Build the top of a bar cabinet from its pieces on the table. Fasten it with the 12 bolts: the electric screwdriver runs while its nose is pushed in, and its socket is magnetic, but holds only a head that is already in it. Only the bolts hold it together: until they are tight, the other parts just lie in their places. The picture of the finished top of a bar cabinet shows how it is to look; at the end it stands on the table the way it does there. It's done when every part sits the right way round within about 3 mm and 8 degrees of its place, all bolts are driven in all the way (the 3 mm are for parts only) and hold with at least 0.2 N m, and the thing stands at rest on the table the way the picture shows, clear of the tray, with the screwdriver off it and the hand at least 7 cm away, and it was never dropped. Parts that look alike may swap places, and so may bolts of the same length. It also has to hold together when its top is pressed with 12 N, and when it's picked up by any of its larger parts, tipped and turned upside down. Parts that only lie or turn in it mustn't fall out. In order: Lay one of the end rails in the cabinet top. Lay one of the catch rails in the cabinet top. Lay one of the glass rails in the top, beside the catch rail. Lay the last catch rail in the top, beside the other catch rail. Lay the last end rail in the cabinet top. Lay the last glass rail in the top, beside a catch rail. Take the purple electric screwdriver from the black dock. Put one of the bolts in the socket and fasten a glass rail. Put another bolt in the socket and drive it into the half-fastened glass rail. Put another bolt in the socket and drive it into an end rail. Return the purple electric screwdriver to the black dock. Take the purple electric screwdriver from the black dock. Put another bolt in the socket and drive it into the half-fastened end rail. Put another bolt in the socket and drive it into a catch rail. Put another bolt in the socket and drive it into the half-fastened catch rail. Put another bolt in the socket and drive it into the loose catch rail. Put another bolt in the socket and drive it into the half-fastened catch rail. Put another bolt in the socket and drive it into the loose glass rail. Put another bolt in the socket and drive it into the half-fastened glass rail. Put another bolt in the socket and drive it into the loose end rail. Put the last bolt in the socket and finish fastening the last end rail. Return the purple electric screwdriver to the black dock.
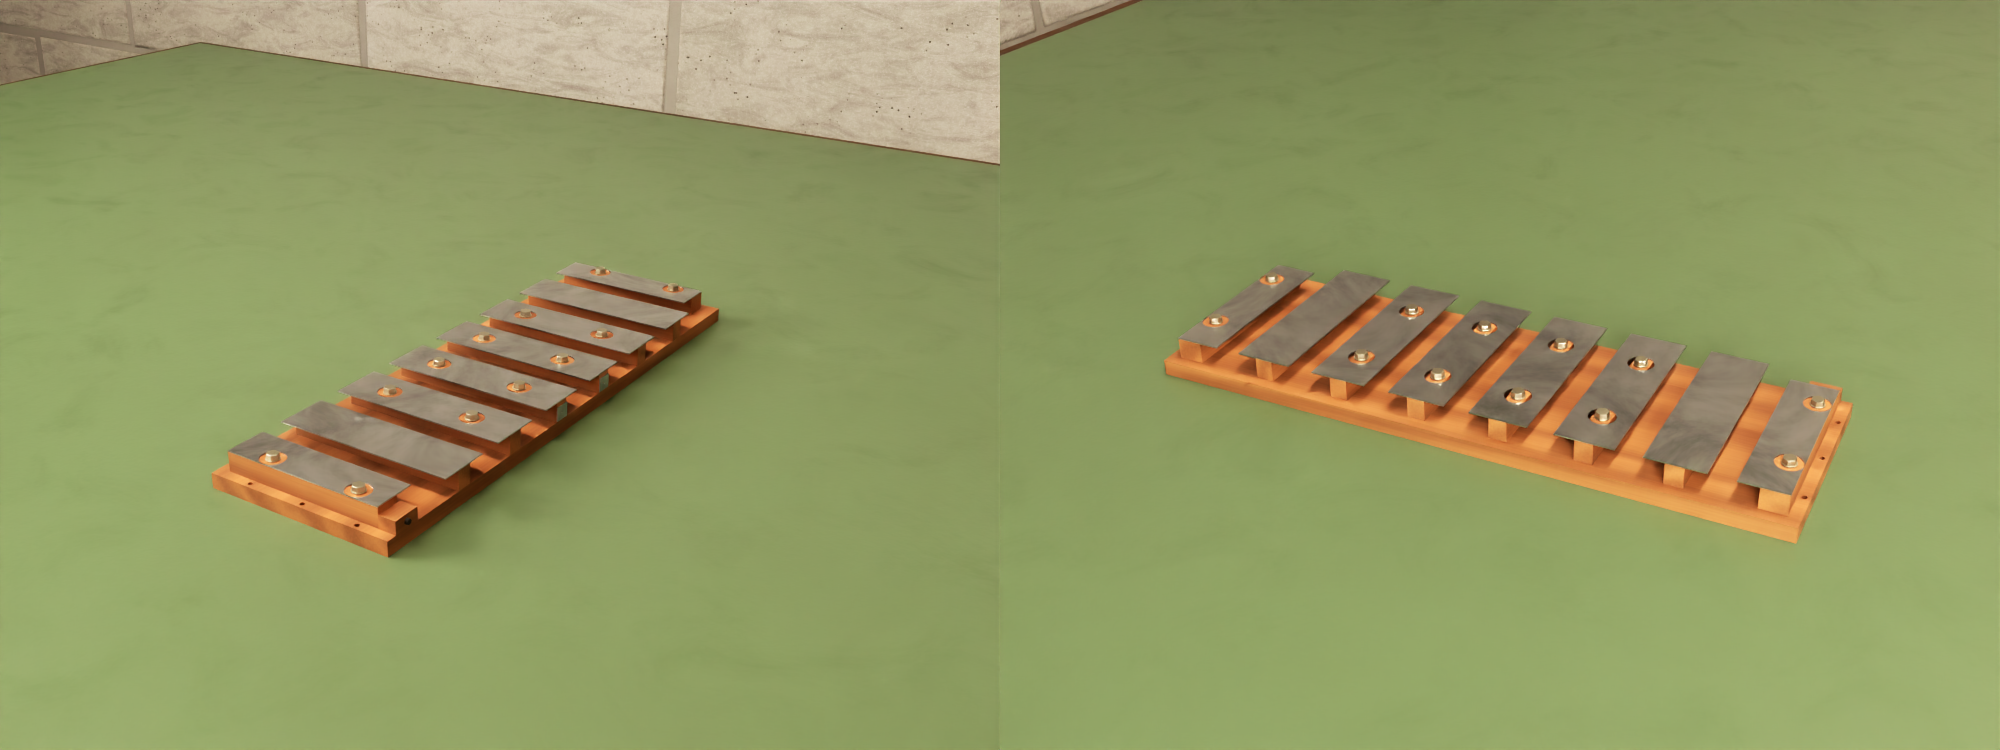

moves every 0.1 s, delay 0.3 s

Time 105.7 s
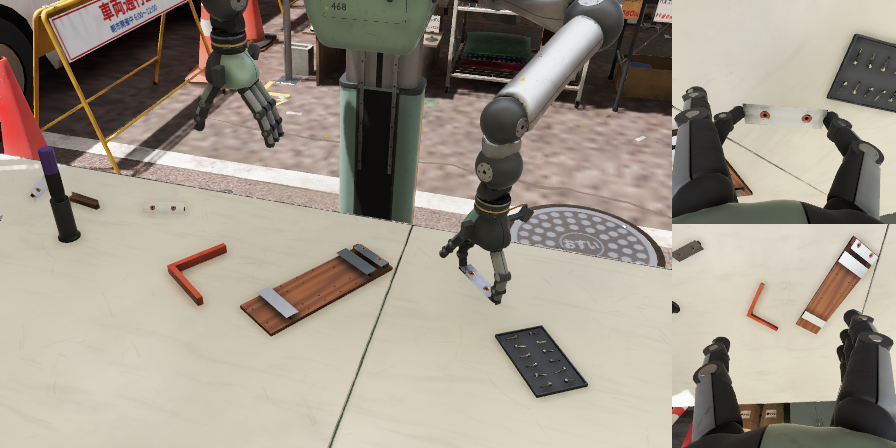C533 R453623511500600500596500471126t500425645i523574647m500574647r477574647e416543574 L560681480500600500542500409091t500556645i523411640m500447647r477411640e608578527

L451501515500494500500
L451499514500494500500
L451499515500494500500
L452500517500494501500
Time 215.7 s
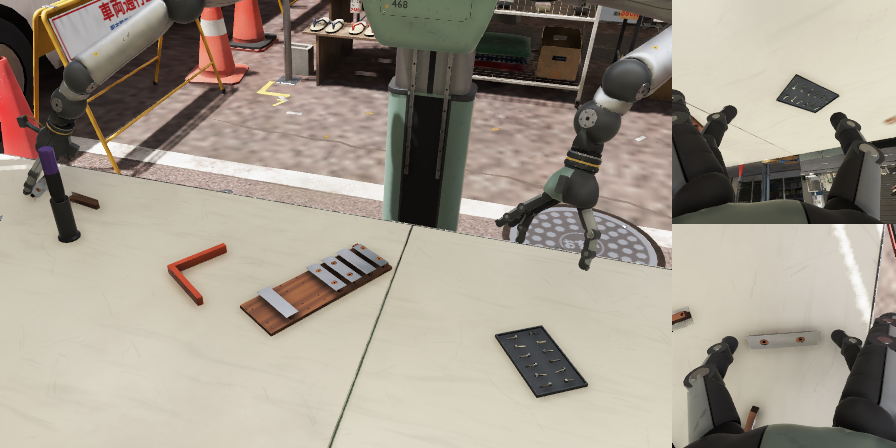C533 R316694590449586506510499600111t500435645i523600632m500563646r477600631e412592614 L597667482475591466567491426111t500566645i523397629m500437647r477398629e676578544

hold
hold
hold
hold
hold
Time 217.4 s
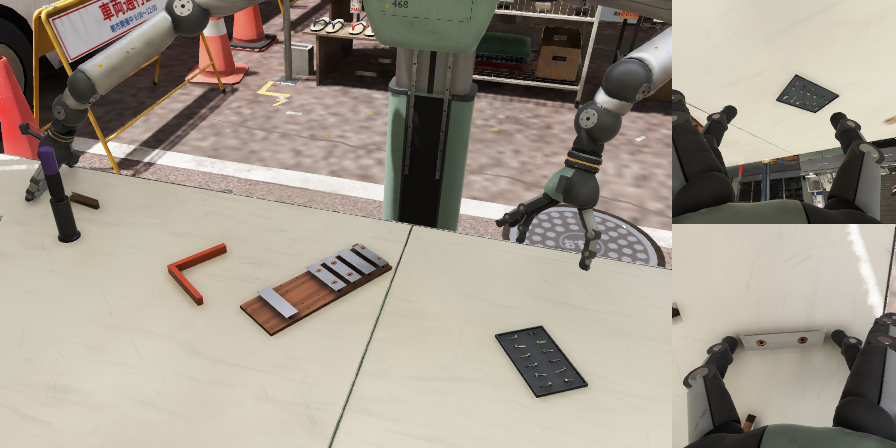C533 R316698590449586505510500600111t500435645i523600632m500563646r477600631e415599610 L597667482475591466567491426111t500566645i523397629m500437647r477398629e676578544

Rt500502500i500503497m500497500r500502498
R501499501t500501500m500498500
R501500501t500505501i500502498m500492501r500501499
Rt500509502i500499501m500487502r500499501
Rt500513502i500496503m500482502r500496504
Rt500514501i500494504m500483501r500494505
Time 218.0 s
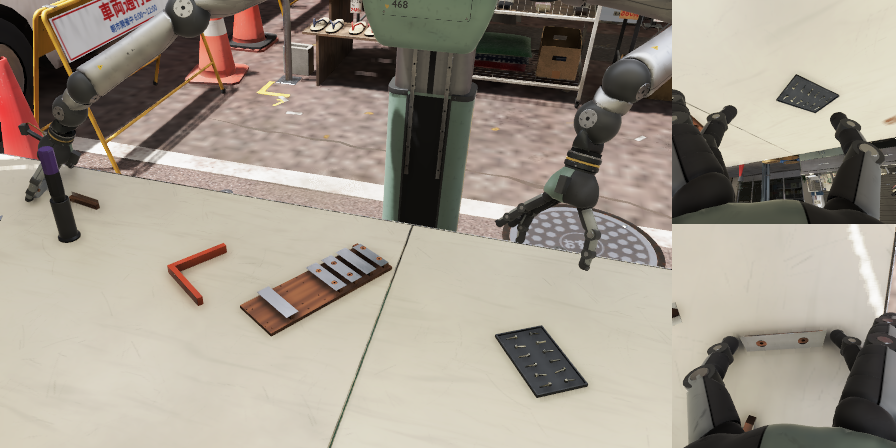C533 R315698590449586505510500600108t500436645i523599632m500561646r477600632e415600609 L597667482475591466567491426111t500566645i523397629m500437647r477398629e676578544

Rt500512501i500494505m500486500r500493505
Rt500512500i500493504m500486499r500494505
Rt500512500i500493504m500485499r500495503
Rt500513500i500493504m500484499
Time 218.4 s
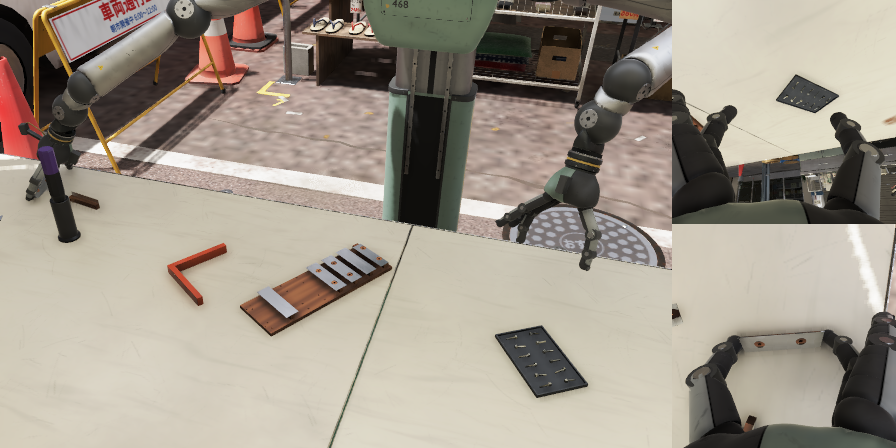C533 R315698590449586505510500600093t500441646i523595636m500552648r477596635e415600609 L598667482475591466567491426111t500566645i523397629m500437647r477398629e676578544

R502499501t500514500i500493504m500483499
R502496500i500493504
R501493500i500494503m500482499
R501489500m500481500
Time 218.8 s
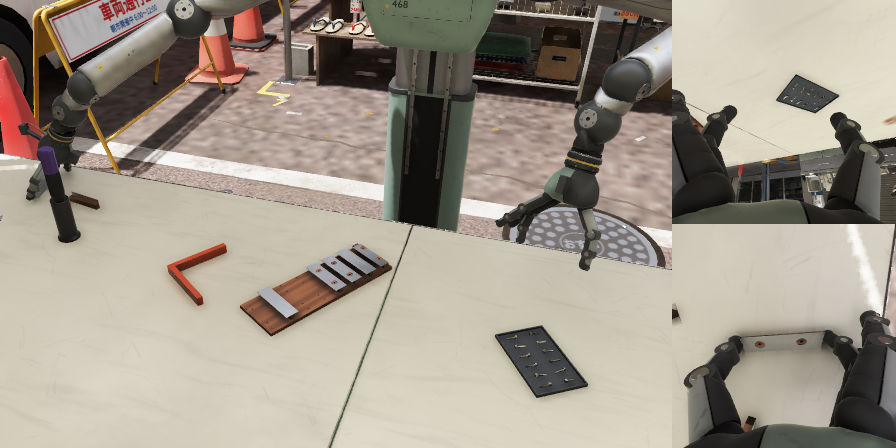C533 R315698591449586506510499599091t500443645i523586641m500552647r477590639e415600609 L597667482475591466567491426111t500566645i523397629m500437647r477398629e676578544

R502487500t500511501i500497501
R502485500m500482500
R503487501m500481500
R502492501m500481500
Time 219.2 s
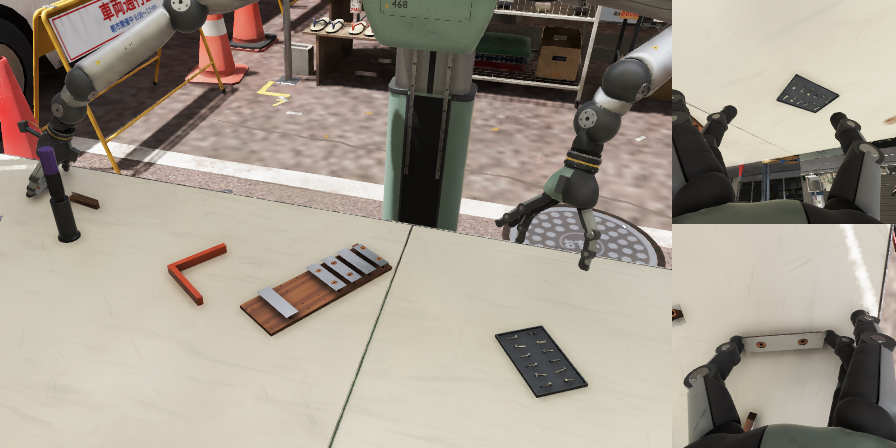C533 R315695590449586506510499600091t500444645i523579645m500553647r477584643e412594612 L597667482475591466567491426111t500566645i523397629m500437647r477398629e676578544

hold
Rt500512500
hold
hold
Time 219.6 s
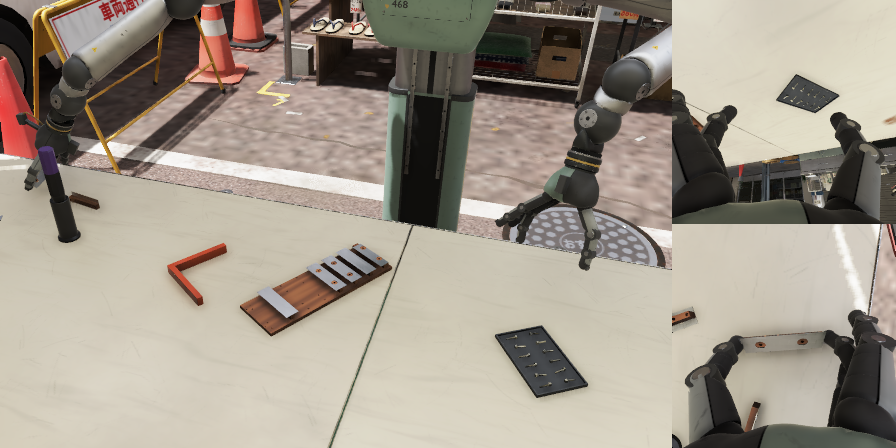C533 R316691590449586506510499600091t500444645i523578645m500552647r477584643e411590615 L597667482475591466567491426111t500566645i523397629m500437647r477398629e676578544

hold
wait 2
B502500500
B510500500
B519500500
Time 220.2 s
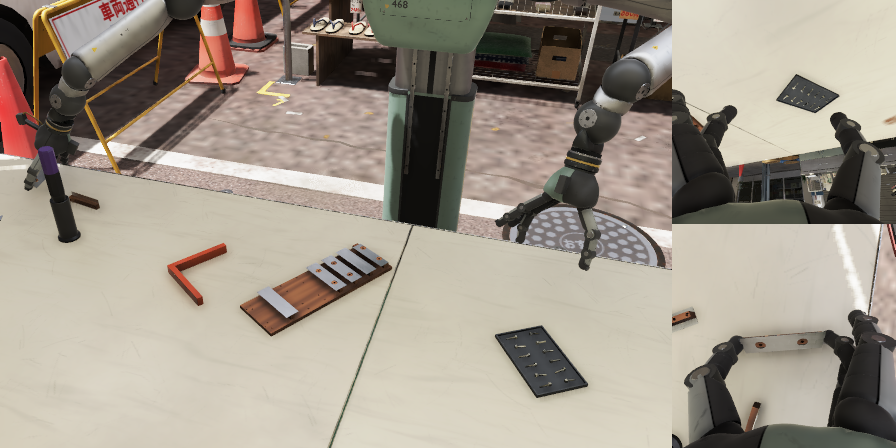C533 R316691590449586506510499600091t500444645i523578645m500552647r477584643e411590615 L597667482475591466567491426111t500566645i523397629m500437647r477398629e676578544

B522500500
B515500500
hold
hold
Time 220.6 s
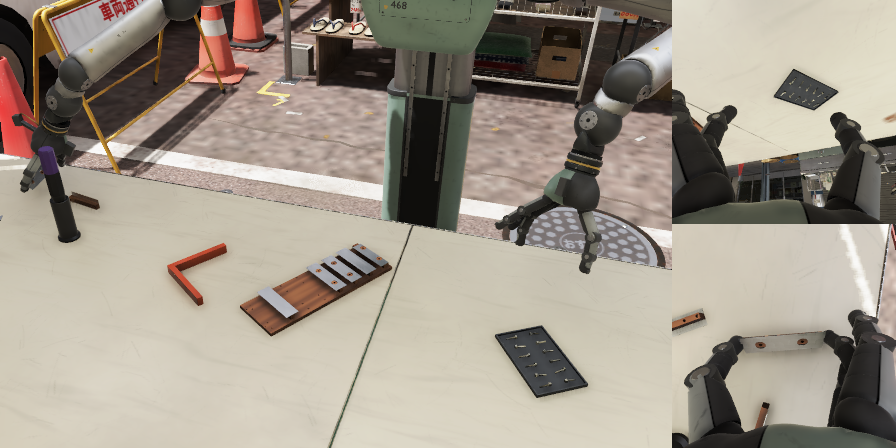C533 R314692584449586505510499600091t500444645i523578645m500552647r477584643e409591608 L595667476475591466567491426111t500566645i523397629m500437647r477398629e674578538

hold
hold
hold
hold
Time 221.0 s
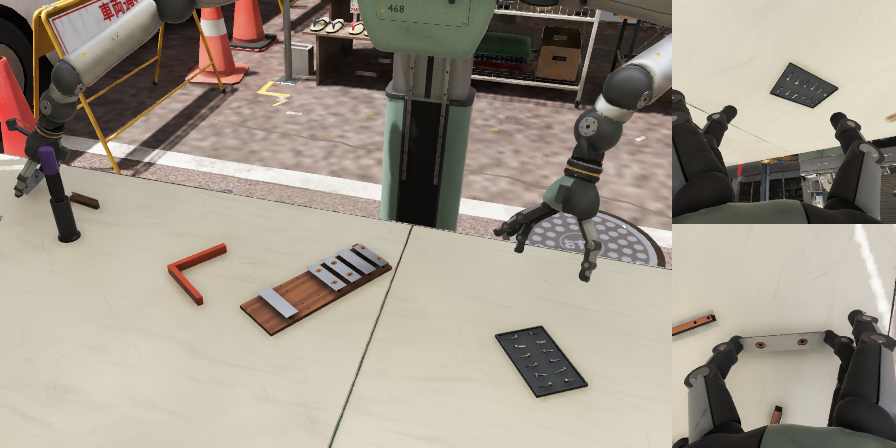C533 R314691584449586505510500599091t500444645i523578645m500552647r477584643e409590608 L595666476475591466567491426111t500566645i523397629m500437647r477398629e674578537

hold
hold
hold
hold
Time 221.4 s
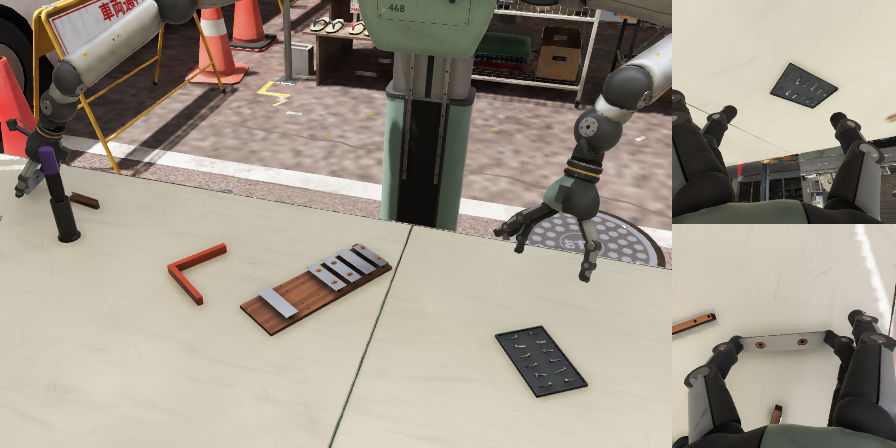C533 R314692582449586506510499600091t500444645i523578645m500552647r477584643e409591607 L595667474475591466567491426111t500566645i523397629m500437647r477398629e674578537

hold
hold
hold
hold
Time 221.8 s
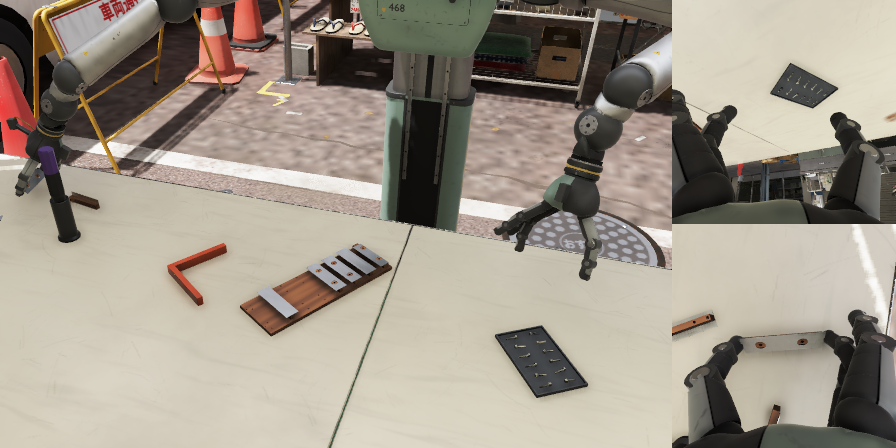C533 R314691583449586506510499600091t500444645i523578645m500552647r477584643e409590607 L595667475475591466567491426111t500566645i523397629m500437647r477398629e674578537

hold
hold
hold
hold
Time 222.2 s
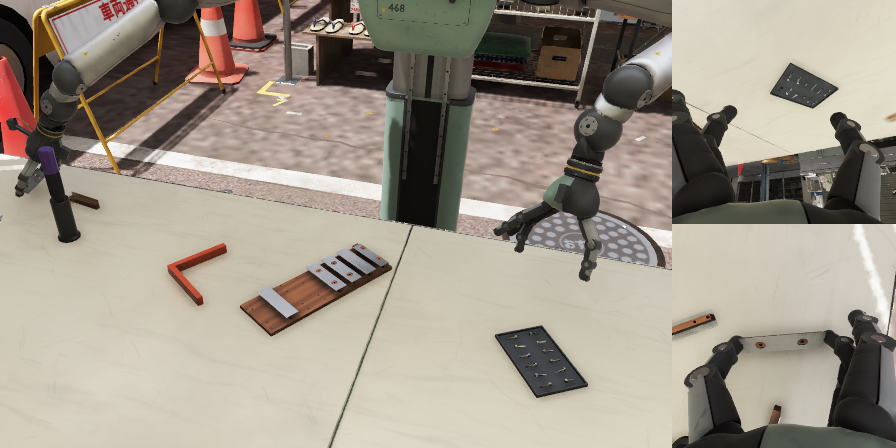C533 R314691583449586506510499600091t500444645i523578645m500552647r477584643e409590607 L595667475475591466567491426111t500566645i523397629m500437647r477398629e674578537

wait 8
R502496503
R504490509
R507484512
R513481510501499499500
R521481504501498498500
